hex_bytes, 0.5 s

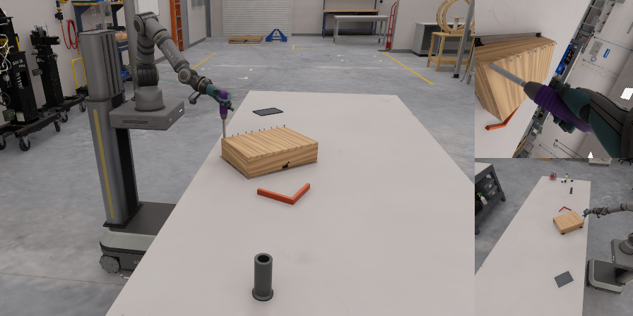R -45 384 1367, 30 43 -85, 94 3 34, 0, tips 54 81 66, 17 30 73, 4 23 58. Base. Camera 607, 0 40 92, 100 1 0

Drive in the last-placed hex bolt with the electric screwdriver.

80B801807800800800FFF800800800800800800800800800800800800
